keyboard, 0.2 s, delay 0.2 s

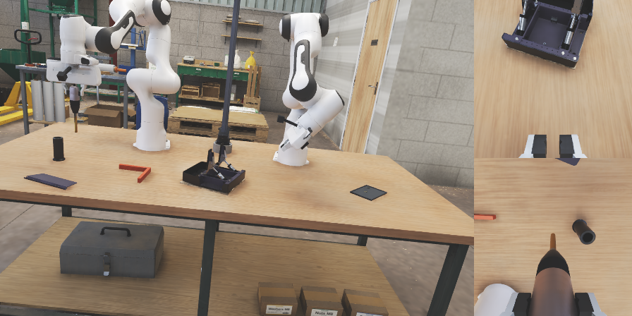R -620 229 1392, 0 100 -2, -100 0 2, 37. L 223 350 1327, -64 77 2, 3 0 100, 11. Camera 527, 3 30 95, 99 -10 0

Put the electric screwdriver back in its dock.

R> a29 f9 w9 x9
